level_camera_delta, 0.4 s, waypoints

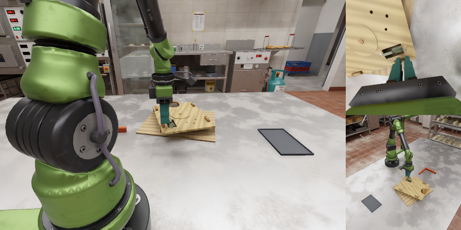R -31 245 491, 0 100 0, 10 0 -100, 11. Camera 314, -1 43 90, 100 1 0

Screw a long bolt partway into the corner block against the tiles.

R500500502500474500500
